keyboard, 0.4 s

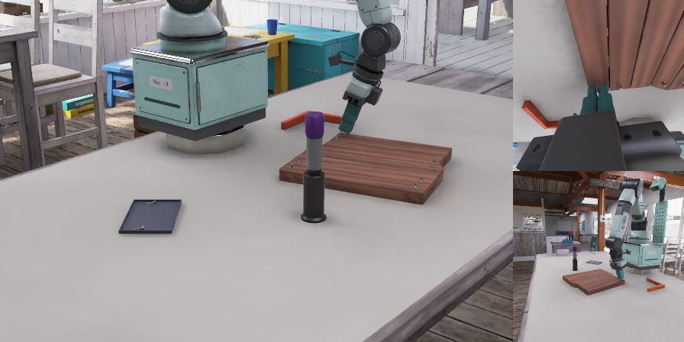R 206 533 1755, -31 94 12, -40 -1 -92, 6. Camera 583, -1 34 94, 100 1 0

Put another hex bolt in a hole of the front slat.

> f3 x6
